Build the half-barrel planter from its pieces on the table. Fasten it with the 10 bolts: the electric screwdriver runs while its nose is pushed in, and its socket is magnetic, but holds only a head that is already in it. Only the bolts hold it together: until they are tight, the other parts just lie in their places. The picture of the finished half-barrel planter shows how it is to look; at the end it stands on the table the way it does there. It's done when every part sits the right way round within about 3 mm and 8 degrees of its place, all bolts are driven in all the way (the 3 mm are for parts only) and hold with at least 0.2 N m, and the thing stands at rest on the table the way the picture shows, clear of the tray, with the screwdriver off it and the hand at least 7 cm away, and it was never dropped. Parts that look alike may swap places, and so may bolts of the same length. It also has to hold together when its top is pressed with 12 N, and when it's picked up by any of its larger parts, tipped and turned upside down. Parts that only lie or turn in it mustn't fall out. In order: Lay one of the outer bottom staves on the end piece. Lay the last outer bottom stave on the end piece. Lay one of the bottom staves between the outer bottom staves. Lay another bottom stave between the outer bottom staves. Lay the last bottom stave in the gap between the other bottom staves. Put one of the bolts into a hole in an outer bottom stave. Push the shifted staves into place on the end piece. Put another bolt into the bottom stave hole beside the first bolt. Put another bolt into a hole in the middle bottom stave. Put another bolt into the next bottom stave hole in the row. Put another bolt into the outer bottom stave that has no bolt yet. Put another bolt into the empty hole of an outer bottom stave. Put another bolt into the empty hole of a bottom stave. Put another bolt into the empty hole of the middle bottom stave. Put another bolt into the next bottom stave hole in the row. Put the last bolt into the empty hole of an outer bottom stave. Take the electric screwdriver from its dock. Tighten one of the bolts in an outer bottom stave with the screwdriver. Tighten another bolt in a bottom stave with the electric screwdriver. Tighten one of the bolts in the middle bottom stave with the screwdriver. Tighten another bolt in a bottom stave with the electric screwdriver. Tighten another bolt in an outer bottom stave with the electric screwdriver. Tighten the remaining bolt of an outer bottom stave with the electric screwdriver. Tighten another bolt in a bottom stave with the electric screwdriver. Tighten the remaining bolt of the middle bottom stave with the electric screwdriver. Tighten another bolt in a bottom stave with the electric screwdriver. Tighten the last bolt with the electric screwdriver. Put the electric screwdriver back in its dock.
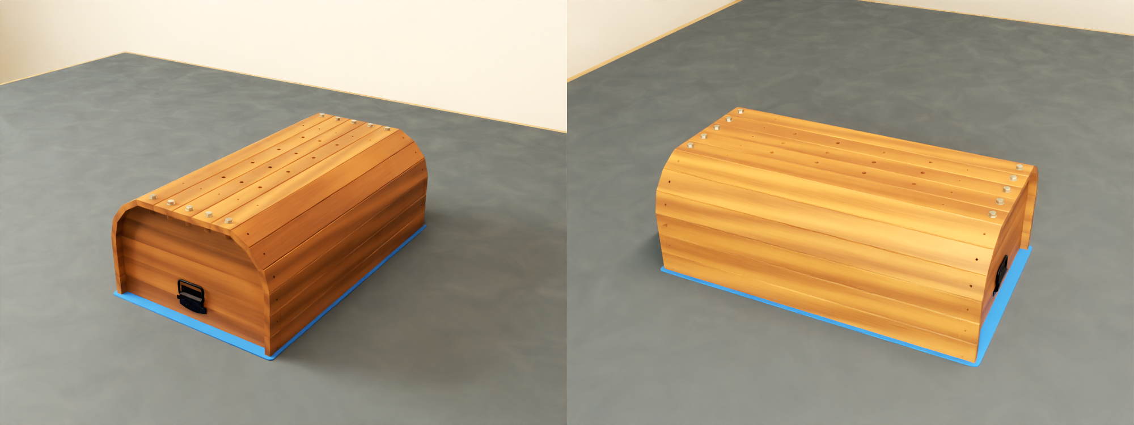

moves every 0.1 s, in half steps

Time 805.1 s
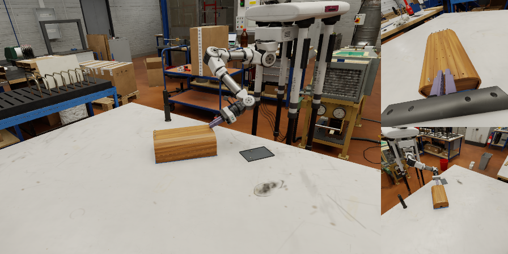C525 R518632535412545487485500599006e529556605

R500504500
hold
hold
hold
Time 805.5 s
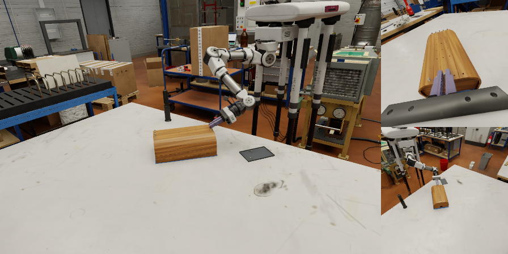C525 R518632535412545487485500599006e529556605

hold
hold
hold
hold
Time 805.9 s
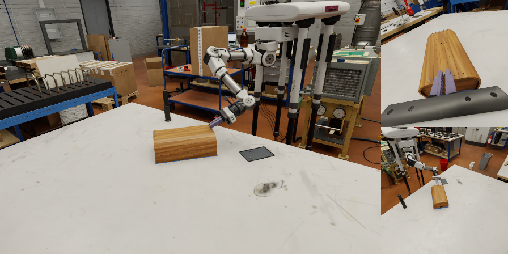C525 R518632535412545487485500599006e529556605

hold
hold
hold
hold
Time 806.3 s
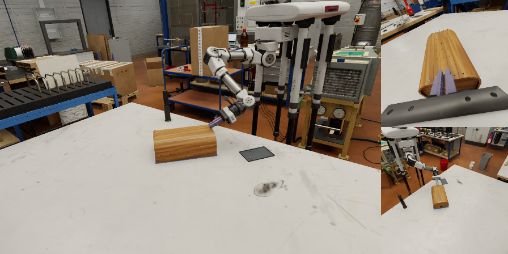C525 R518632535412545487485500599006e529556605

hold
R500502500
R500498500
R500496500
R500494500
